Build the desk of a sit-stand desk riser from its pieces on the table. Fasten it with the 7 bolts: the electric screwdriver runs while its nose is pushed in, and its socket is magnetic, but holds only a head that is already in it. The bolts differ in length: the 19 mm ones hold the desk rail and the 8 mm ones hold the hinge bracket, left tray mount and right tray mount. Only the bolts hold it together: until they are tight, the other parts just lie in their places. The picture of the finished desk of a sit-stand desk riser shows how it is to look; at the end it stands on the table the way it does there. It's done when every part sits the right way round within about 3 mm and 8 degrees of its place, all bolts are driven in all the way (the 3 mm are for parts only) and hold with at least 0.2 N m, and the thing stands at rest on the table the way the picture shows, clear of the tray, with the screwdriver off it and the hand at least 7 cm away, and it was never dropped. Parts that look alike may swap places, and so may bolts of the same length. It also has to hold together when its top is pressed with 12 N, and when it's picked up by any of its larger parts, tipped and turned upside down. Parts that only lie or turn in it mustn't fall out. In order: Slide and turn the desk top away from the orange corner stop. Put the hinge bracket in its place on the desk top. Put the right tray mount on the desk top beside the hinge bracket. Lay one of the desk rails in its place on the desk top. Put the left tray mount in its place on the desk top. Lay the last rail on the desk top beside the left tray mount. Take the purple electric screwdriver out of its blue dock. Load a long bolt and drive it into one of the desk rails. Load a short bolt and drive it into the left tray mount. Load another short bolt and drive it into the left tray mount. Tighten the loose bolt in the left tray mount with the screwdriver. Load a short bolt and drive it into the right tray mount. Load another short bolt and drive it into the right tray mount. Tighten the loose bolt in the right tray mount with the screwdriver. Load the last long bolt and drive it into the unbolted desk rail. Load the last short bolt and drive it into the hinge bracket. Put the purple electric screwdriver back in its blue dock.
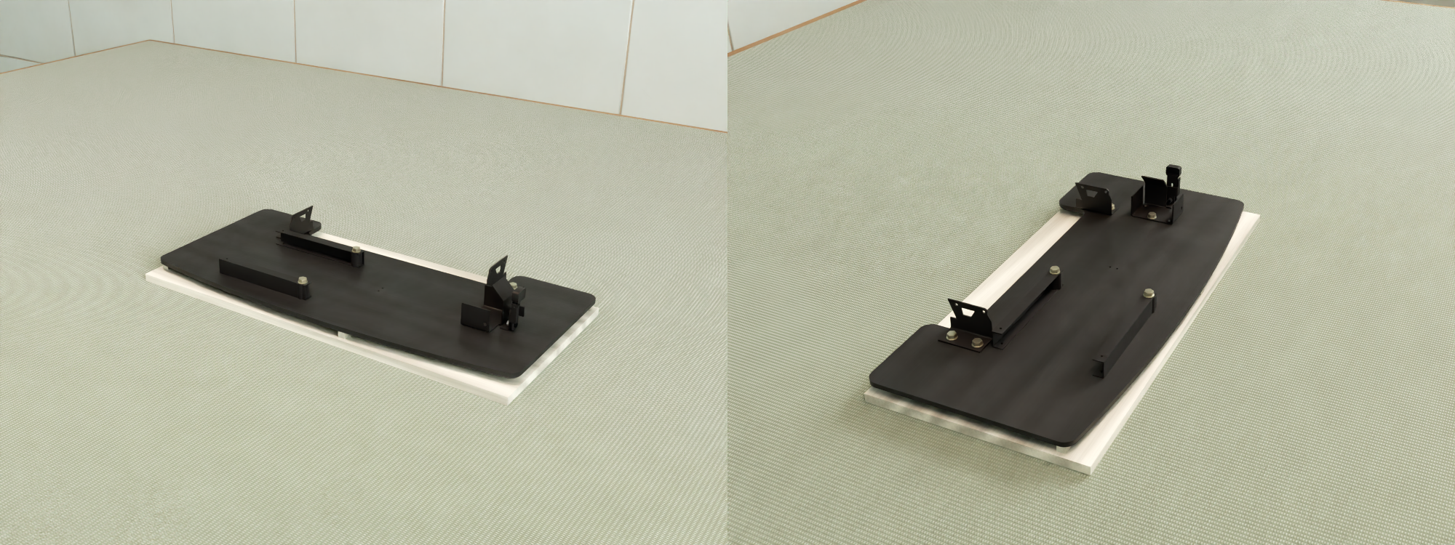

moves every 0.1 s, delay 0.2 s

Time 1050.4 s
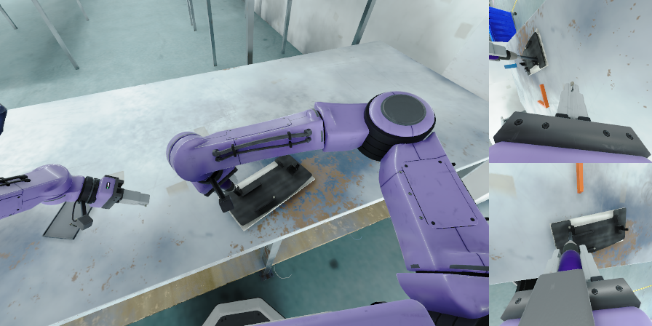C552 R490621333522592533574462556037e561557320 L431640331572567517433574495002e373555255

R495500493 L538498493466480483500
R497497496504500497500 L539497492466481482500
R499494498 L539497492465482481500
R499488499e499496499 L539496492465484481500
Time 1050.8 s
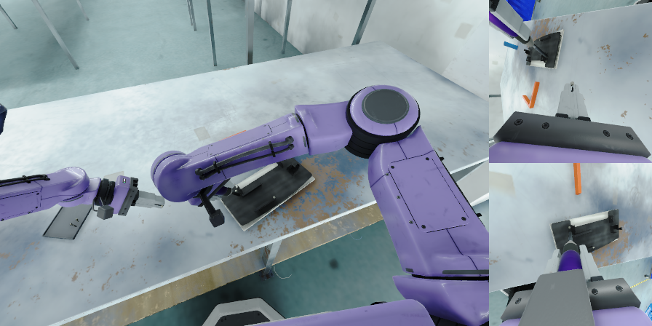C552 R488622331529587541571452552037e553554319 L444639329579560512451574453002e377553261

R499479499500500500500 L537496493465484480500
R497468499497500503500 L536495494465485480500
R494456498491500507500e515484498 L535496495465485480500
R489446496484500513500 L535495495465485480500
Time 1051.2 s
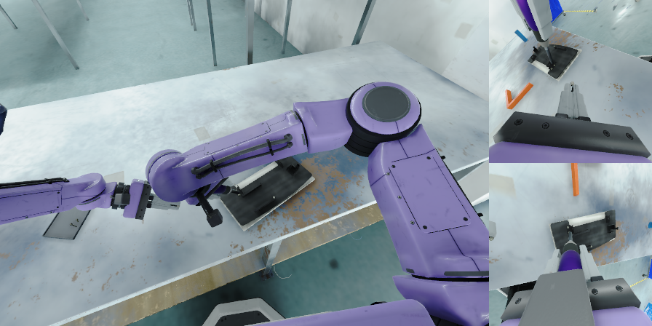C552 R487618330529586541570451552037e552552318 L456639326589546507476557421002e379555267

R486441495477500518500e526493500 L535495496465485480500
R484443494474500521500 L535495497467485481500
R483451495474500521500 L535495498471487483500
R486466496478500518500 L534495499477490487500
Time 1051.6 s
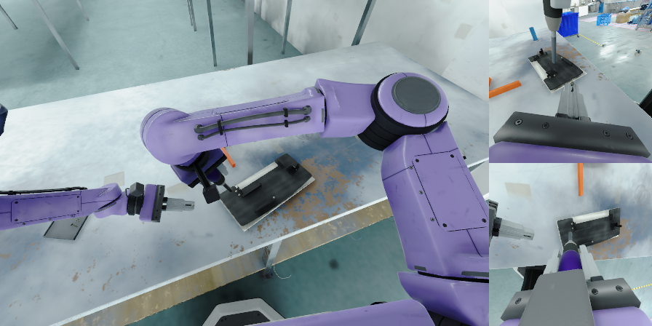C552 R484603329517595526576471558037e558548318 L467637325596529508500526403002e381560272

R490487497e508514504 L530497500486494492500
R495502498493500506500 L523498501
L515499501
hold
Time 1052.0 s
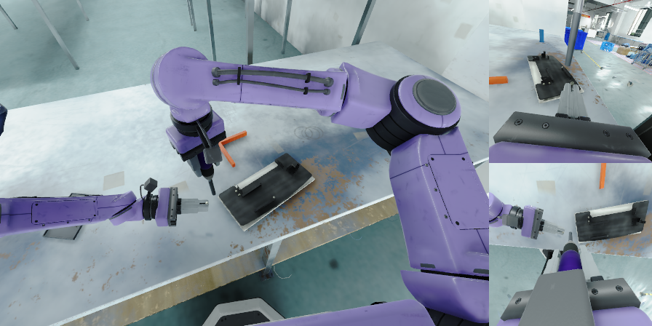C552 R480593328500600504578498562037e563549318 L477636325598518512512501401002e382565275

hold
hold
L500500499
hold
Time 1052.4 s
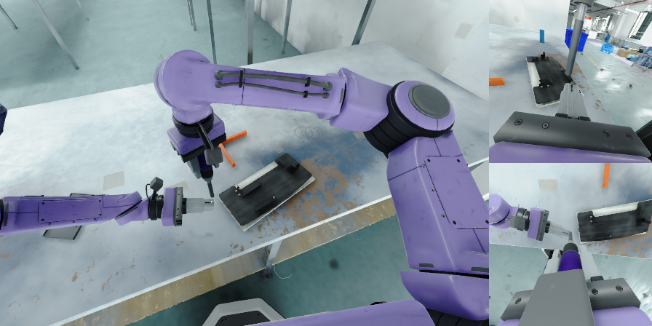C552 R480595328499600503578499562037e563552319 L480635325598517513513500401002e384566277

hold
R500499500
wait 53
R500501497
R499503492
R499505490
R500505491
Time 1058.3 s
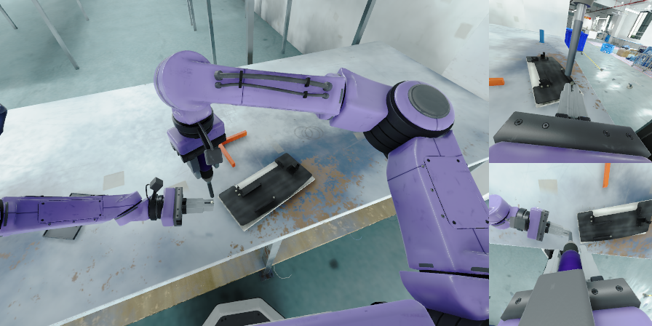C552 R480595328499600503578499562037e563552319 L480636325598517512513500401002e384566277

R500505495
R500505498
R500506499
R500507499
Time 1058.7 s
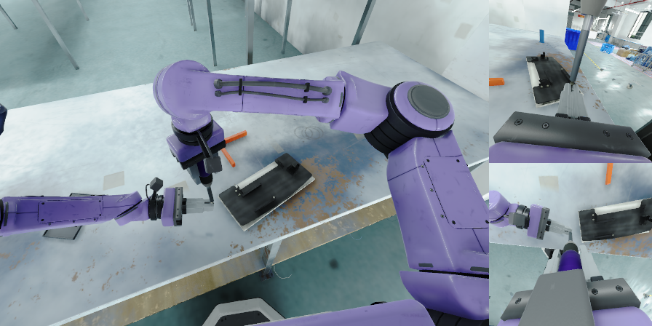C552 R480597326499600503578499562037e564552319 L480636325598517512513500401002e384566277

R501507500
R501508500 L500498500500500499500
R501507500 L500498500500500501500
L499497500499500505500
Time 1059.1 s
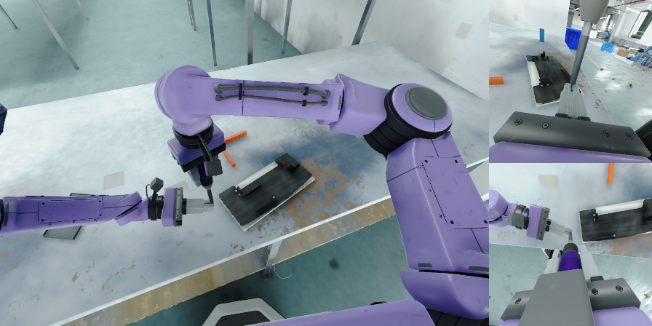C552 R480599326498600502578500562037e564553319 L480636325598518513513500401002e384566277

R500504499 L499497499499500509500
R500504499 L498497499499500512500
L498498499499500513500
R499504500 L498497499499500513500
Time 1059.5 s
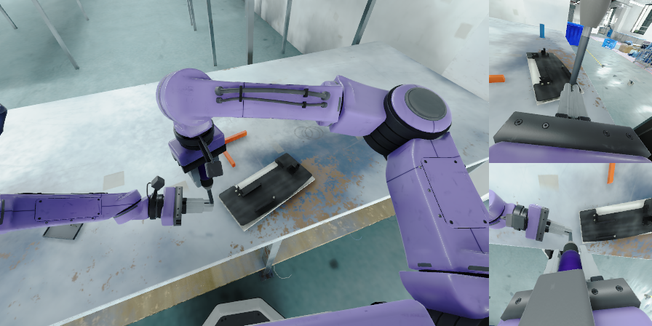C552 R480600326498600502578500562037e564554319 L480636325596524512513500401002e384564277

R499503500 L497497500498500513500
L498497499498500513500
L498497499498500513500
L498497499499500513500
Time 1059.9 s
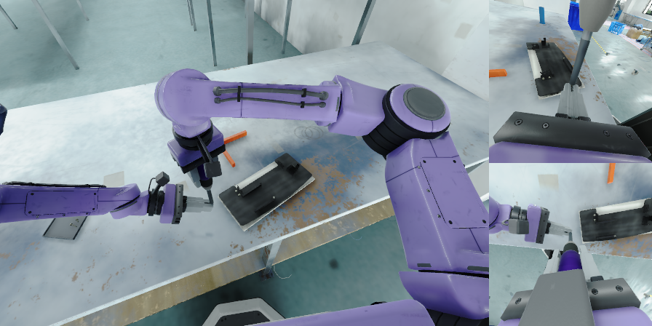C552 R479600326499600502578499562037e563553319 L479636325591539512513500401002e386556277

R499503500 L498497499499500513500
L498496500499500513500
L499497500499500507500
R498501499 L502498499500500498500
